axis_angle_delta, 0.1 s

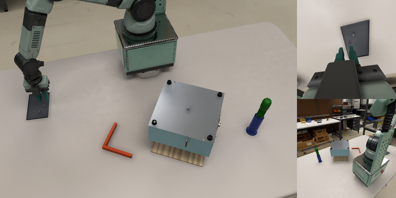R 136 -520 66, 0 1 -100, -15 -99 -1, 20. Camera 1046 -285 1085, -60 17 -78, 27 96 0

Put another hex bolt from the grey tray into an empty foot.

position: -0.7 -0.9 -1.1; rotation: -0.37 -0.23 0.90 1.5
